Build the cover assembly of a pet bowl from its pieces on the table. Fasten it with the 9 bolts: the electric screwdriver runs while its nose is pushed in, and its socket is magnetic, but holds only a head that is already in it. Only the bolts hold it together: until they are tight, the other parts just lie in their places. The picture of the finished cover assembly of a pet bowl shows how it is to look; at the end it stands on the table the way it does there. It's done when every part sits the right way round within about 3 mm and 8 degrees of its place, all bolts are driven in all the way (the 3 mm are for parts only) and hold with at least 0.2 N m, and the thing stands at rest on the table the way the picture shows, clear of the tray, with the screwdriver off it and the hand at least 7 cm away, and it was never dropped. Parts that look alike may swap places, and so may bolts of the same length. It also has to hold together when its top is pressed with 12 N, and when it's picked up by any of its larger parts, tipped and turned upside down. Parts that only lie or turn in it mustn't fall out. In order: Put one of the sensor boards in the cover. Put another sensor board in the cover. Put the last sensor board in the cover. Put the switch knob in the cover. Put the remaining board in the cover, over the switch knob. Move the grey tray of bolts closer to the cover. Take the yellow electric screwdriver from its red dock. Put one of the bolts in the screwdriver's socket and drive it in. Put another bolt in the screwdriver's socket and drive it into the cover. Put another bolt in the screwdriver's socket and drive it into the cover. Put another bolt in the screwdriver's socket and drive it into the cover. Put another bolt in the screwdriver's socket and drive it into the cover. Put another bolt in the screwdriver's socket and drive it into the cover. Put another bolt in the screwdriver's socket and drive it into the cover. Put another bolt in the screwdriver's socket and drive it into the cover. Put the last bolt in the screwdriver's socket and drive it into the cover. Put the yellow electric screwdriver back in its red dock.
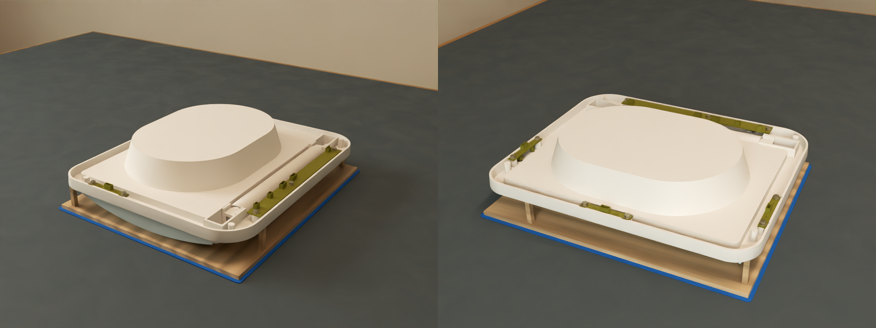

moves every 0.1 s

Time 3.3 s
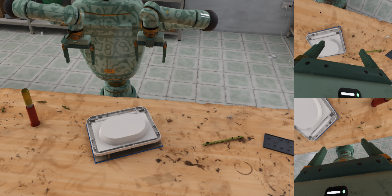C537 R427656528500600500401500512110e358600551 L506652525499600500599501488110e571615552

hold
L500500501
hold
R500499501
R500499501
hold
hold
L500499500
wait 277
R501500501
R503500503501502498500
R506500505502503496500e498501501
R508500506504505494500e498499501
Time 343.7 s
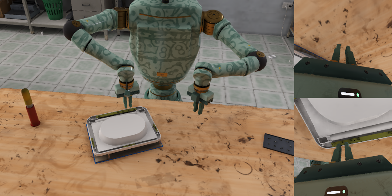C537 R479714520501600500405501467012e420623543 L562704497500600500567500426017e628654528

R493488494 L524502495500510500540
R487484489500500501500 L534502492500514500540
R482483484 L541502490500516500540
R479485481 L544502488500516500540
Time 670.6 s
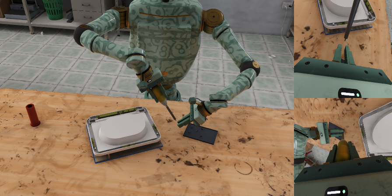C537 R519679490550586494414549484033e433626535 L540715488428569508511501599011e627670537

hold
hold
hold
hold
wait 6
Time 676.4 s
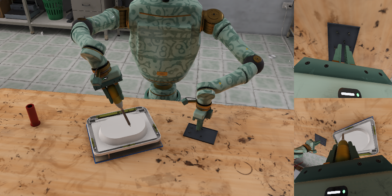C537 R474663465533594494407532484033e432618537 L565725492498600500550501587011e626659531

R451508496500501507500 L501504501
R452513501500500507500
R454516507499500507500e481504511
R458521513499500507500 Le500499500
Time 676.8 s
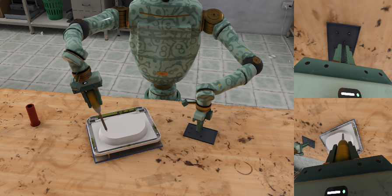C537 R450669464523597494403522485033e426620539 L566726492500600500550500586011e626660531

R464524517500500506500e475507515
R472527516501501505500
R483521513500500504500
R491519511
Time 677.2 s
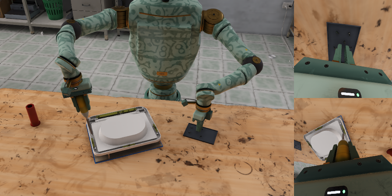C537 R438680471515599493402514485033e416624546 L566726492500600500550500586011e626661531

R496512506
R499507502
hold
R501499501
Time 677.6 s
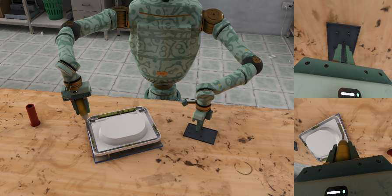C537 R437684472514599493402513485033e415626547 L566726492500600500550500586011e626661531

R500498501
hold
hold
hold
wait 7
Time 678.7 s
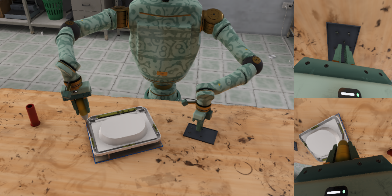C537 R437684472514599493402513485033e415626547 L566726492500600500550500586011e626661531

hold
hold
hold
hold
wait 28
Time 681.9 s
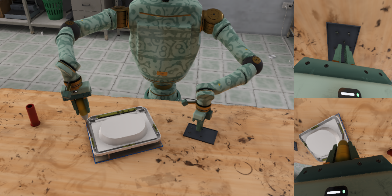C537 R437684472514599493402513485033e415626547 L566726492500600500550500586011e626661531

hold
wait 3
R501500500
R501501499
R501501500
